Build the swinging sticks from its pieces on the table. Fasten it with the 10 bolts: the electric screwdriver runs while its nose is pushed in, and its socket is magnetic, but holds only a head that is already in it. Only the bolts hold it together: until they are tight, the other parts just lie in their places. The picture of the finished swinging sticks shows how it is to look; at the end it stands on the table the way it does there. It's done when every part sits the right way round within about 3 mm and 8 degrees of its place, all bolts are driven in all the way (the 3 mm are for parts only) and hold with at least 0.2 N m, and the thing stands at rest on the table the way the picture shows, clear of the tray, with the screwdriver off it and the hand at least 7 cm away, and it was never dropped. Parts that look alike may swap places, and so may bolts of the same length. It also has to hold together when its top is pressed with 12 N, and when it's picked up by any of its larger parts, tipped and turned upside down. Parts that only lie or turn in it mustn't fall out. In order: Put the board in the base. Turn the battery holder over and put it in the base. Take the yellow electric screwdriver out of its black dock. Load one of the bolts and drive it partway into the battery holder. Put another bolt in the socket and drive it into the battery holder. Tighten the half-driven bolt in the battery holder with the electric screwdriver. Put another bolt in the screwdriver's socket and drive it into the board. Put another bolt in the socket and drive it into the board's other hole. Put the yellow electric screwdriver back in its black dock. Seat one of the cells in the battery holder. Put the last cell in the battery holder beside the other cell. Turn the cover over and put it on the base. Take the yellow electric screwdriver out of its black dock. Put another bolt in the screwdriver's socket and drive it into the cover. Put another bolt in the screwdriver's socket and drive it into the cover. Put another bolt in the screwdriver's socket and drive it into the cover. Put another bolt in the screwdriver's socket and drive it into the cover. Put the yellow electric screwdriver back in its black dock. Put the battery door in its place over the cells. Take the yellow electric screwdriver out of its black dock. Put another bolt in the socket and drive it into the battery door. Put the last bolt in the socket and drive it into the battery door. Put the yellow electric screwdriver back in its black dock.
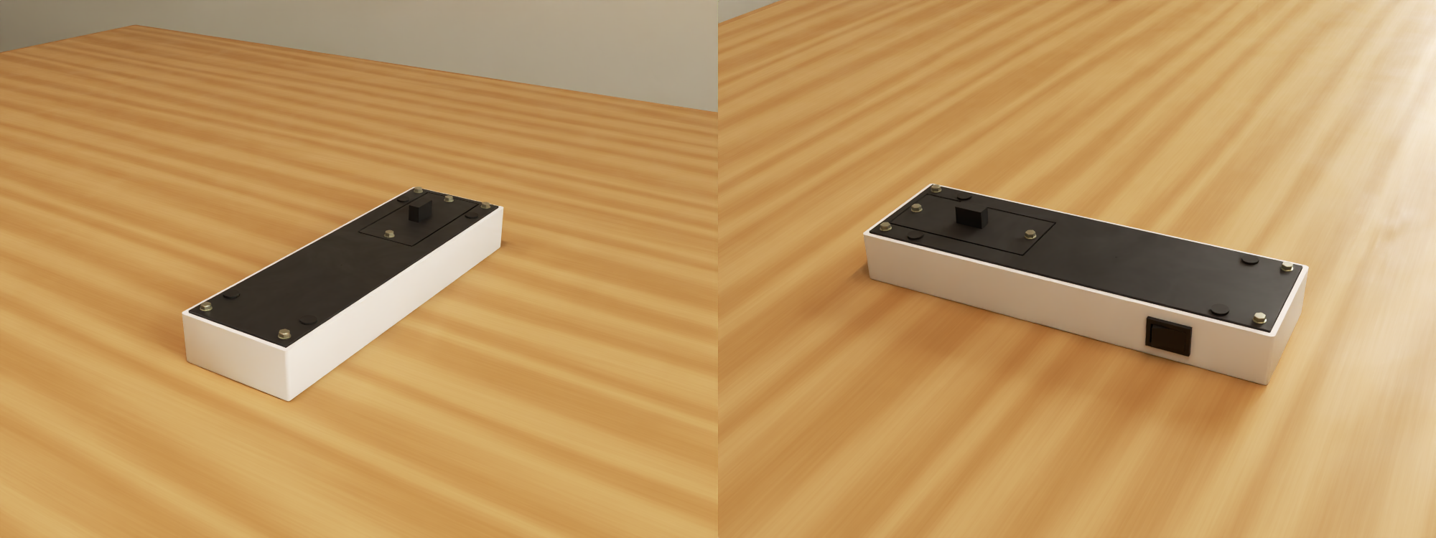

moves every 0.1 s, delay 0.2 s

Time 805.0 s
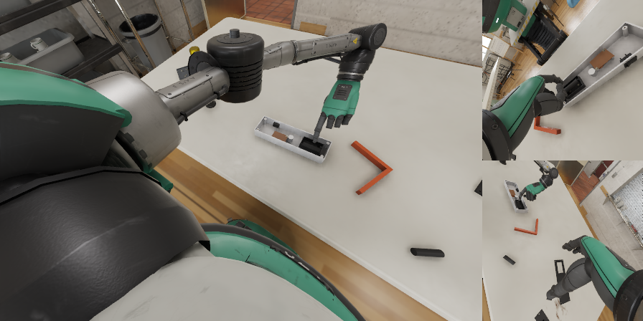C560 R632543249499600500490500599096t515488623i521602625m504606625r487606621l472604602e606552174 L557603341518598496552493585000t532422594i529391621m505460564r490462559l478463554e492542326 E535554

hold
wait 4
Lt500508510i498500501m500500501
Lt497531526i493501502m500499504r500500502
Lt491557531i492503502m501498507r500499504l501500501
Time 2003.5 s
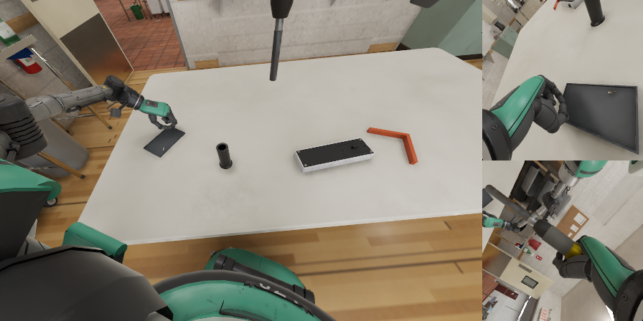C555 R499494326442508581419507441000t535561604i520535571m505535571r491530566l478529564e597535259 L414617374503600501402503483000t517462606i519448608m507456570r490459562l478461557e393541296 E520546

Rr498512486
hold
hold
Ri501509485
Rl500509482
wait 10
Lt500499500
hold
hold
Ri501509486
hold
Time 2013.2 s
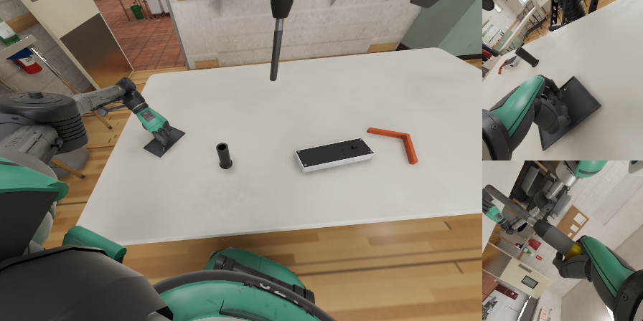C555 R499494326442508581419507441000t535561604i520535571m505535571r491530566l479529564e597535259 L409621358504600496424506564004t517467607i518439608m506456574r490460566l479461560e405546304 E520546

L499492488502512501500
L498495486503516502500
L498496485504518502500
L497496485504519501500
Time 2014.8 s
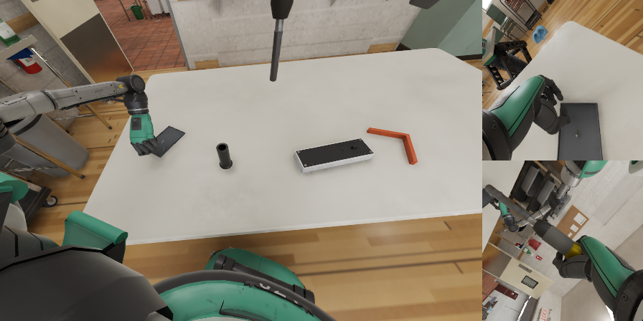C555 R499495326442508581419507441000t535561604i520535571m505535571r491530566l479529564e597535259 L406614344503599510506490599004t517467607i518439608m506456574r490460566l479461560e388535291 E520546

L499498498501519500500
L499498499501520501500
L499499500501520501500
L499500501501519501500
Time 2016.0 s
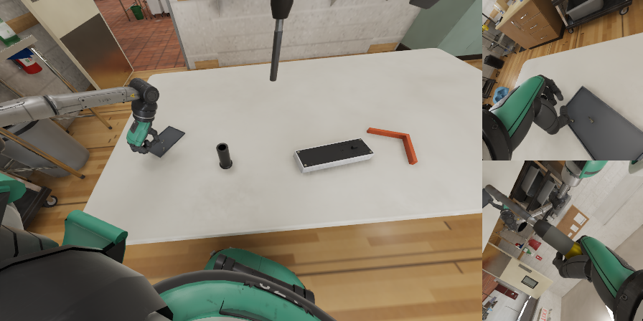C555 R499495326442508581419507441000t535561604i520535571m505535571r491530566l478529564e597535259 L405614346508599507577489562004t517467607i518439608m506456574r490460566l479461560e385534288 E520546

L501502507499520502500e501497502
L502501507499519502500
L503501509500519503500
L503502509500519503500
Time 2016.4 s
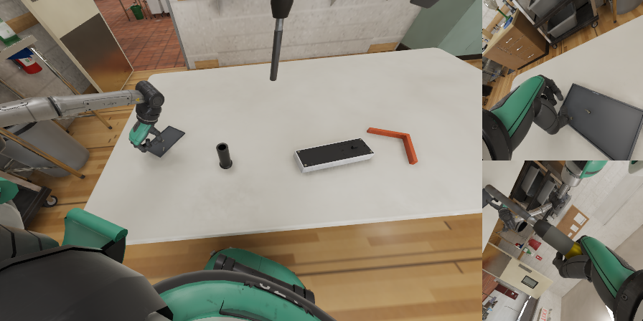C555 R499495326442508581419507441000t535561604i520535571m505535571r491530566l478529564e597535259 L405615348507600504592492539004t517467607i518439608m506456574r490460566l479461560e386534289 E520546

L503502509499519504500
L503501509499519504500
Rl500509483 L503502510500519504500
L503502510500518504500
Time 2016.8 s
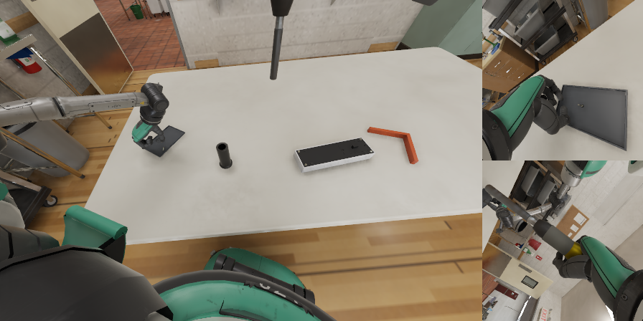C555 R499494326442508581419507441000t535561604i520535571m505535571r491530566l478529564e597534259 L406615352503600501599497513004t517467607i518439608m506456574r490460566l479461560e387534289 E520546

L504502510499516504500
L504501508499513503500t500499499i500501499
Ri501509486r499512486 L502501505500509502500t500496498i500504498m500500499r500500499l500500499
L501500503501506501500t501493496i501507497m500500497r500500497l500500497
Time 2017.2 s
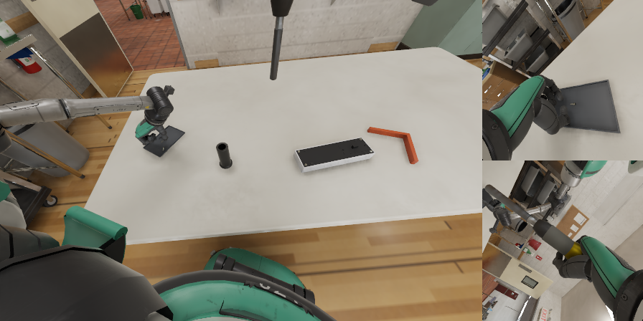C555 R499494326442508581419507441000t535561604i520535571m505535571r491530566l478529564e597534259 L408616356498600500600502492004t517467607i518439608m506456574r490460566l479461560e387534290 E520546

Lt501490495i501509496
Lt501493497m500500497r500500497l501500497
Lt499505503i499496503m500500502r500500502l500500502
Ll500500502
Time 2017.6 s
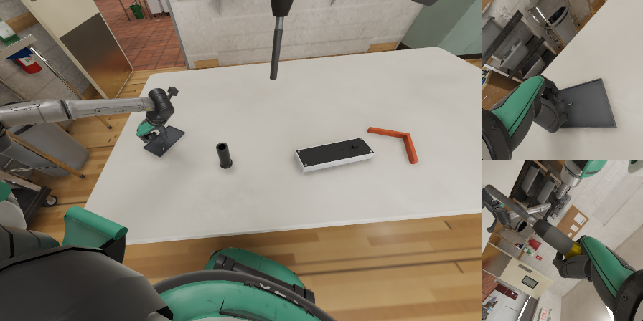C555 R499494326442508581419507441000t535561604i520535571m505535571r491530566l479529564e597534259 L408617357497600501598504482000t518459603i519446605m506457571r491460563l479461557e388534291 E520546

Ll500500503
Lt500502501m500500502r499500502
Li500499500
Lr500500501
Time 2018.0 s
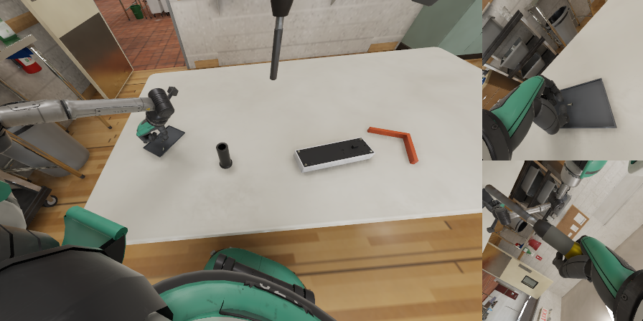C555 R499494326442508581419507441000t535561604i520535571m505535571r491530566l479529564e597534259 L408617357497600501598504482001t517465606i518441608m506457574r490460566l479461559e387534291 E520546

hold
hold
hold
Rr498512486
hold
hold
hold
hold
hold
hold
hold
hold
hold
hold
hold
hold
hold
hold
hold
hold
hold
hold
hold
hold
hold
hold
hold
hold
Rm499510483
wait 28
Rm500509483
hold
hold
hold
hold
hold
hold
hold
hold
Rm499509483
hold
hold
hold
hold
hold
Ri502509486
hold
hold
hold
hold
Ri501509486
hold
hold
hold
hold
hold
Rr499513487
hold
L500501500500502500500
L500504500500505500500
L499508500499508500500
Rr498512486 L499510500500510500500t500502500i499498500
Ri500510486 L500509501500508500500
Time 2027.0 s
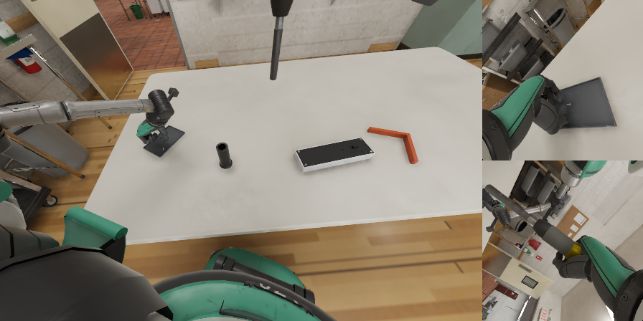C555 R499494326442508581419507441000t535561604i520535571m506535571r491531566l479529564e597534259 L408618357497600501597504478001t517465606i518441608m506457574r490460566l479461560e387534290 E520546

L500507500
L500504500500501500500
hold
hold
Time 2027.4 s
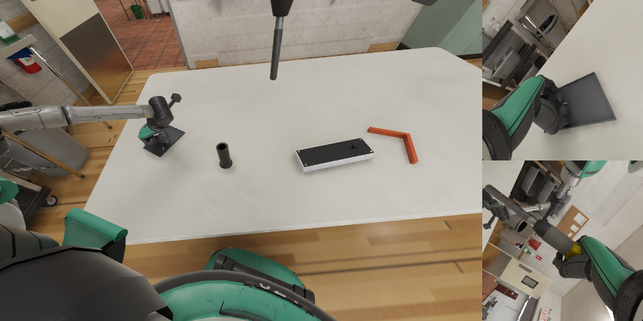C555 R499494326442508581419507441000t535561604i519535571m505535571r491531566l479529564e597534259 L408621358497600500595503469004t517467606i518439608m506457574r490460566l479461560e387535290 E520546

hold
Ri501509486
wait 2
L500501500
hold
L500502500
L500502500
Rm499509482 L500502499
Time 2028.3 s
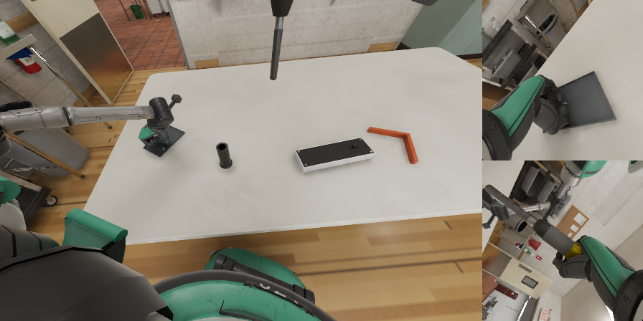C555 R499494326442508581419507441000t535561604i519535571m505535571r491531566l479529564e597534259 L408622358497600500595503469004t517467606i518439608m506457574r490460566l479461560e387535290 E520546

L500499500
Ri502509486 L500499500
Rr498512485
hold
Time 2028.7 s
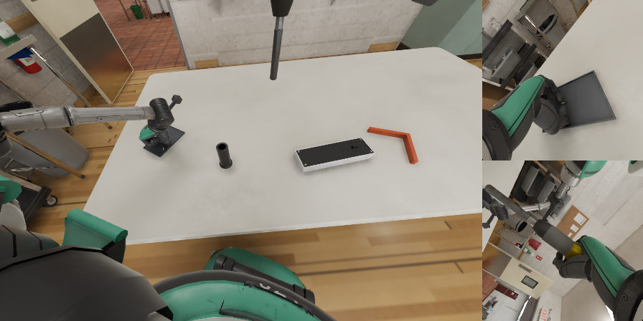C555 R499494326442508581419507441000t535561604i519535571m505535571r491531566l479529564e597534259 L408622358497600500595503469004t517467606i518439608m506457574r490460566l479461560e387535290 E520546

hold
hold
hold
Ri501509486r499512486
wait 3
L500500499t500497500i500503500
Lt500495500i500505500
hold
Li500505500
Rr498512486 Li500505500
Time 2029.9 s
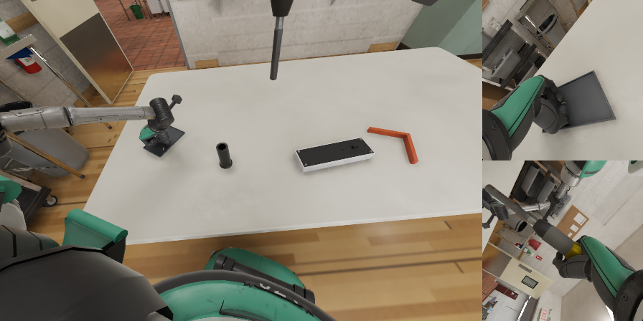C555 R499494326442508581419507441000t535561604i520535571m505535571r491530566l479529564e597534259 L408622358497600501595503469002t517466606i518440608m506457574r490460566l479461560e387535290 E520546

Lt500499500
Lt500498500i500504500
Lt500497500
Lt500496500i500502500
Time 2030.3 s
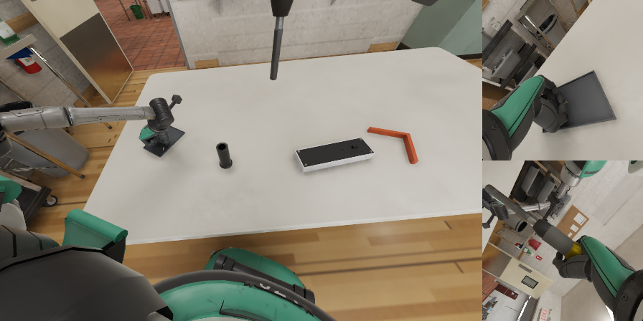C555 R499494326442508581419507441000t535561604i520535571m505535571r491530566l479529564e597534259 L408622358496600501595504469000t517462606i519447608m506457574r490460566l479461560e387535290 E520546

Lt500499499i500501499m500500499r500500499
Lm500500498r500500498l500500498
Rm499510483 Lr500500497
Ri500509486 Lm500500498
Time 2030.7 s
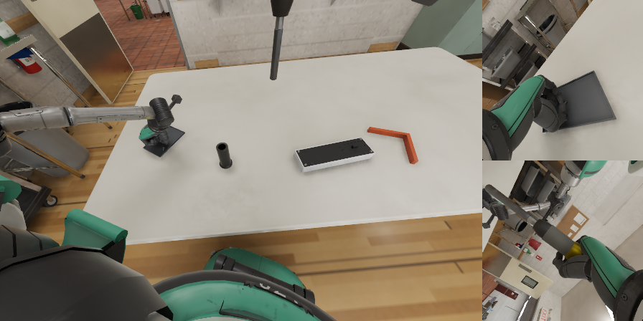C555 R499494326442508581419507441000t535561604i520535571m505535571r491530566l479529564e597534259 L408622358497600501595504469000t517461607i519447608m506457574r490460566l479461560e387535290 E520546

Lm500500498r500499498l500499499
hold
L500498500l500500499
L500495500
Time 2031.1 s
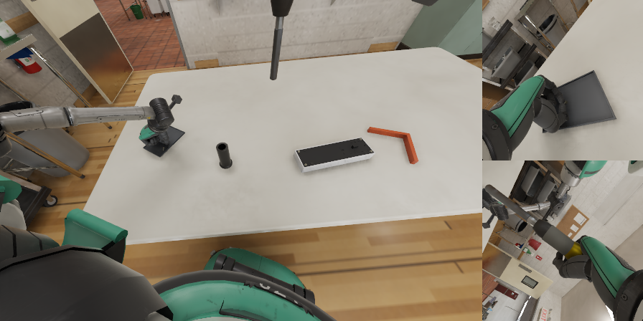C555 R499494326442508581419507441000t535561604i519535571m505535571r491530566l479529564e597534259 L408622358497600501595503469000t517461606i519448608m506457571r490459563l479460557e387535290 E520546

L500491500
Ri501509486 L500488499
L500488499
L500490500
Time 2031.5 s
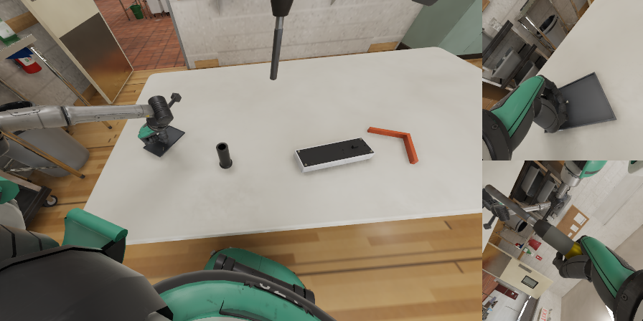C555 R499494326442508581419507441000t535561604i519535571m505535571r491530566l479529564e597534259 L408621358497600501595503469000t517461606i519448608m506457571r490459562l478461557e387535289 E520546

L500494500
hold
hold
hold
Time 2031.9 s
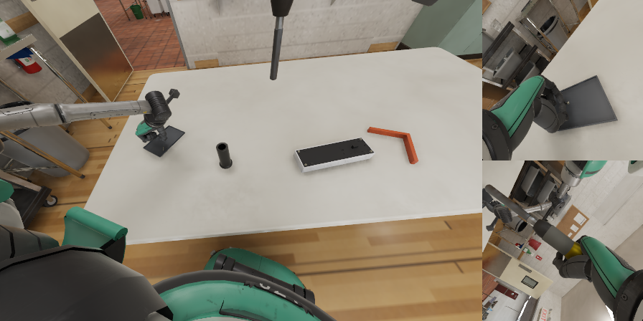C555 R499494326442508581419507441000t535561604i519535571m505535571r491530566l479529564e597534259 L408617358496600500595503469000t517461606i519448608m506457571r490459562l478461557e386534288 E520546

hold
hold
Rm500509483
hold
hold
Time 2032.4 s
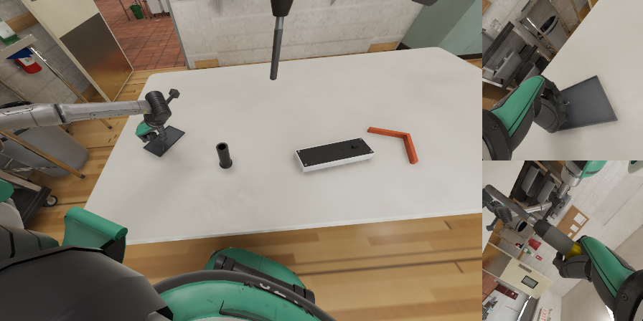C555 R499494326442508581419507441000t535561604i519535571m505535571r491530566l479529564e597534259 L408617358497600501595503469000t517461606i519448608m506457571r490459562l478461557e386534288 E520546

Ri502509486
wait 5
Ri501509486 Lt501499499
hold
hold
hold
Rm499509483
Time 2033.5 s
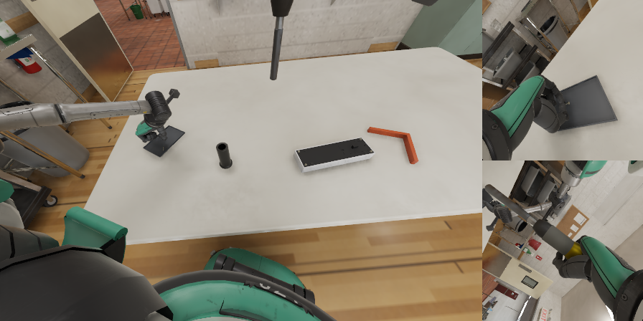C555 R499494326442508581419507441000t535561604i520535571m506535571r491530566l479529564e597534259 L408617358497600501595503469000t518461606i519448608m506457571r490459562l478461557e386534288 E520546

Lt500499500
hold
Li500501500
hold
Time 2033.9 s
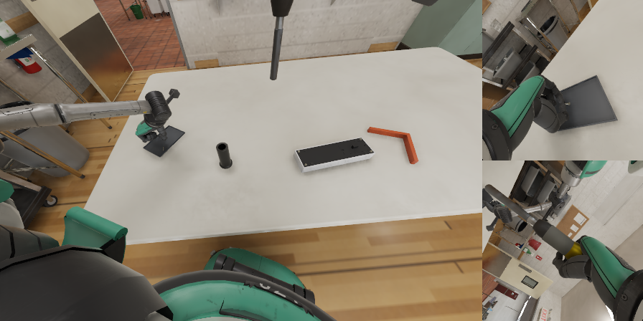C555 R499494326442508581419507441000t535561604i520535571m506535571r491530566l479529564e597534259 L408617358497600501595503469000t518461606i519448607m506457571r490459562l478461557e386534288 E520546

hold
hold
Li500501499
hold
hold
hold
Ri500509486 Li500501500
Rr499513487
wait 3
Ri501509486
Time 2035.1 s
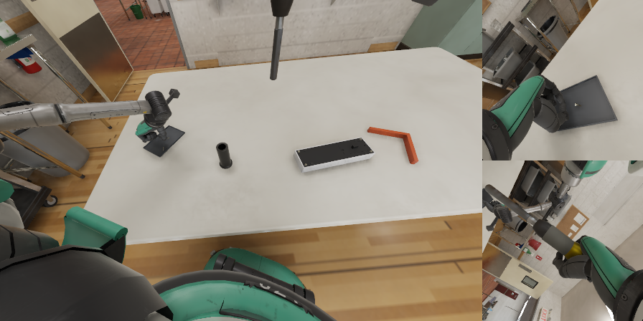C555 R499494326442508581419507441000t535561604i519535571m505535571r491531566l479529564e597534259 L408617358497600501595503469000t518461606i519449608m506457570r490459562l478461557e386534288 E520546

hold
Rr498512486
L499498498500501500500
L498496496500502500500
L495494492501503501500
L493493488501504501500
L491496484501506501500
L491501483500507501500
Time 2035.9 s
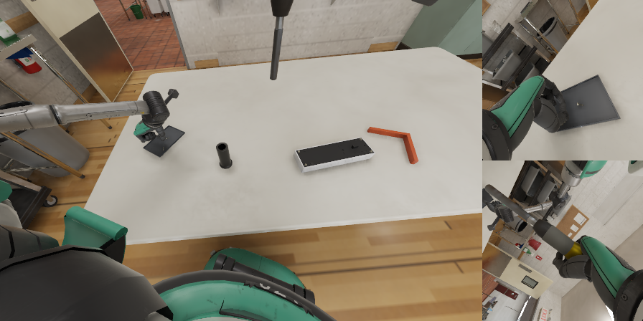C555 R499494326442508581419507441000t535561604i519535571m505535571r491531566l479529564e597534259 L407616356496600501594504467000t518461606i519449608m506457570r490459562l478461557e384534286 E520546

L492508485500506501500
L494512489500504500500
L496513493
L498511496500501500500
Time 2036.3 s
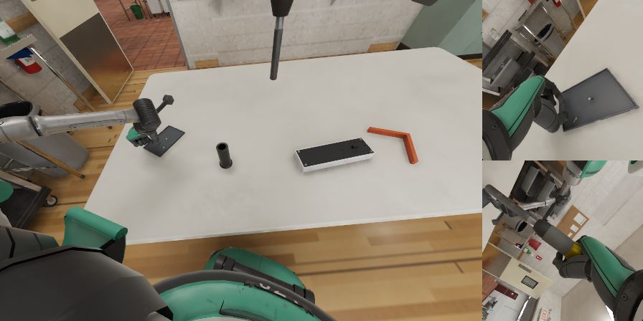C555 R499494326442508581419507441000t535561604i519535571m505535571r491531566l479529564e597534259 L404615351495600502591505460000t518461606i519449608m506457570r490459562l478461557e379534279 E520546

L499508498
L500505499
Ri502509486 L500502500
hold
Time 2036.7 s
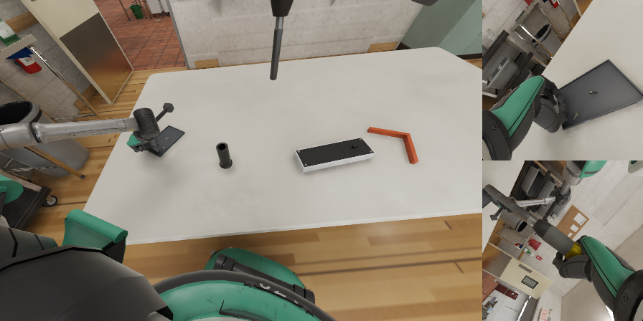C555 R499494326442508581419507441000t535561604i519535571m505535571r491531566l479529564e597534259 L403620348495600502590505457000t518461606i519449608m506457570r490459562l478461557e379535278 E520546

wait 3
Ri501509486
L500500500
L500501500
hold
L500502499
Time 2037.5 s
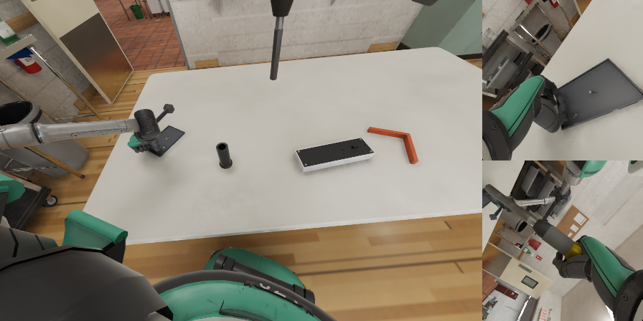C555 R499494326442508581419507441000t535561604i520535571m505535571r491531566l479529564e597534259 L403621348495600502590505457000t518461606i519449608m506457570r490459562l478461557e379535278 E520546

hold
Rr499512485
hold
hold
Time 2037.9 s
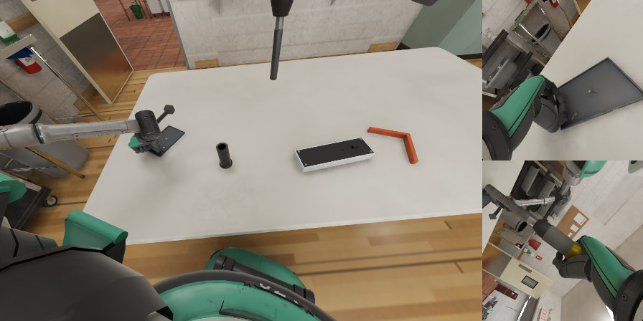C555 R499494326442508581419507441000t535561604i520535571m505535571r491531566l479529564e597534259 L403622348495600502590505457000t518461606i519449608m506457570r490459562l478461557e379535279 E520546

hold
Rr498512486
Rm499510483
Lt500501500i500499500r500500501
Lt500503500i500495500m500500502r500500502l501500502
Lt500506501i499492500r500501503l500500502
Li499492500m500500502r499500502l500500502
Lt500503500m500500502r500500502l500500502
Lr500500501
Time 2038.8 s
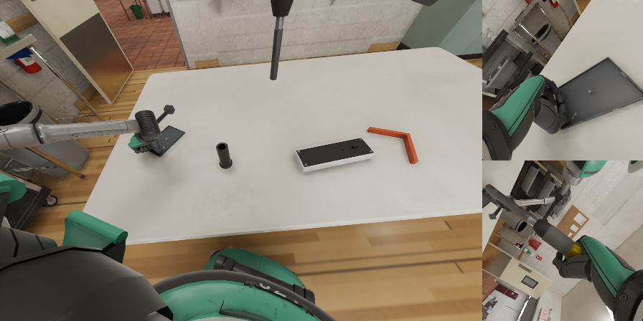C555 R499494326442508581419507441000t535561604i520535571m505535571r491530566l479529564e597534259 L403622348495600502590505457000t518465606i519443608m506457572r490460565l479461558e379535279 E520546

hold
hold
Ri500509486
hold
hold
hold
hold
Ri501509486
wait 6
L500499500
L500498500
L500496500
L501492499
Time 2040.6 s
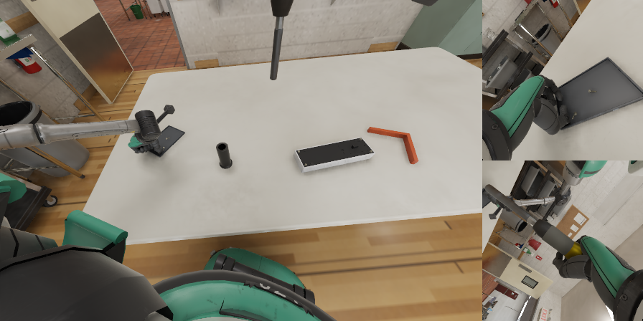C555 R499494326442508581419507441000t535561604i519535571m505535571r491530566l479529564e597534259 L403622348495600502590505457003t518466606i518439608m506457574r490460566l479461560e379535279 E520546

L501488499
Ri502509486 L501485500
L501486500
L501491501500500499500
